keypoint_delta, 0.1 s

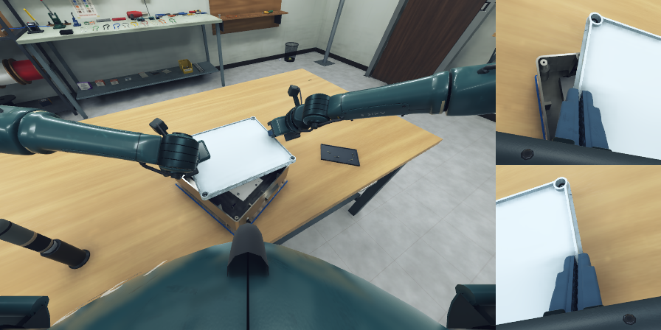R 84 378 490, -37 74 57, 88 8 47, 2. L -174 376 355, -25 74 62, 88 -9 47, 2. Base. Head 0 48. Camera 530, 0 74 67, 100 0 0

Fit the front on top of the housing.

R501499499503499503496499499 L499499499497500498505500502 B503492510 E500500
